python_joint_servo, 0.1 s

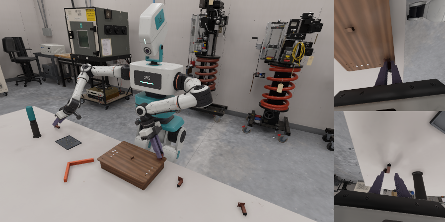R joints 91 74 -125 102 -142 79 -53, 410 -612 50, 14 -71 -69, 98 19 0, 38. L joints 97 36 -114 117 -99 94 -10, 377 243 90, 1 42 -91, -100 2 0, 12. Torso joints 344. Base. Camera 1057 635 687, -81 -43 -40, -49 87 4
right.servo_j([1.583, 1.299, -2.186, 1.775, -2.480, 1.375, -0.933])
right.gripper.move(0.038)
left.servo_j([1.688, 0.624, -1.992, 2.040, -1.723, 1.646, -0.168])
left.gripper.move(0.012)
torso.move(0.344)
base.move(0.000, 0.000, 0.000)

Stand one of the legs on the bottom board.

right.servo_j([1.582, 1.299, -2.186, 1.775, -2.480, 1.374, -0.933])
left.servo_j([1.683, 0.619, -1.993, 2.038, -1.726, 1.644, -0.163])
left.gripper.move(0.000)
